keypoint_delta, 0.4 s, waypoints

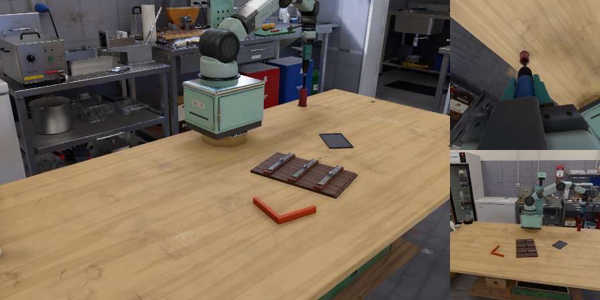R 400 395 2076, 1 100 0, 8 0 -100, 35. Camera 647, 0 40 92, 100 0 0

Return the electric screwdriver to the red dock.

R500512500500501491498501509
